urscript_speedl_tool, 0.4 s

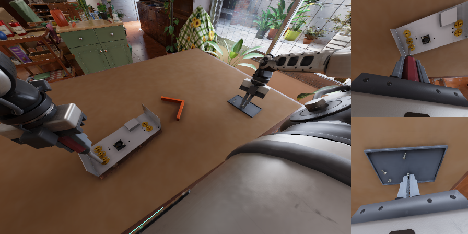R 353 428 439, -19 96 -21, 74 0 -68, 5. L -255 284 142, 0 100 0, 97 0 24, 28. Base. Head -33 50. Camera 445, 0 77 64, 100 0 0

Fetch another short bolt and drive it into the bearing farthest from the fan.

speedl(in_tool([-0.005, 0.001, 0.010, 0.01, 0.64, 0.00]), a=5) # right
rq_move(238) # right
speedl(in_tool([0.000, 0.000, 0.000, 0.00, 0.00, 0.00]), a=5) # left
rq_move(255) # left
set_base([0.000, 0.000, 0.000])
set_head([0.00, 0.00])
